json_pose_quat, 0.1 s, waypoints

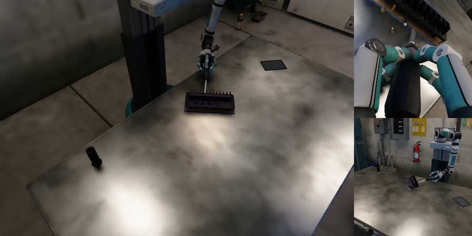R 438 35 60, 58 -74 -32, -81 -51 -30, 26, tips 0 -22 143, 15 -5 143, 5 16 142, -19 15 144, -25 -11 145. Base. Camera 1103 -917 973, -45 47 -76, 73 69 -1
{"arm": {"position": [0.438, 0.035, 0.060], "rotation": [0.168, 0.666, -0.468, 0.556], "gripper": 0.026, "thumb": [0.000, -0.022, 0.143], "index": [0.015, -0.005, 0.143], "middle": [0.005, 0.016, 0.142], "ring": [-0.019, 0.015, 0.144], "little": [-0.025, -0.011, 0.145]}, "base": [0.000, 0.000, 0.000]}

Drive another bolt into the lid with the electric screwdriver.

{"arm": {"position": [0.438, 0.036, 0.072], "rotation": [0.158, 0.682, -0.480, 0.528], "gripper": 0.011, "thumb": [-0.001, 0.002, 0.128], "index": [-0.013, 0.003, 0.123], "middle": [-0.006, -0.010, 0.120], "ring": [0.001, -0.019, 0.113], "little": [0.013, 0.006, 0.113]}}
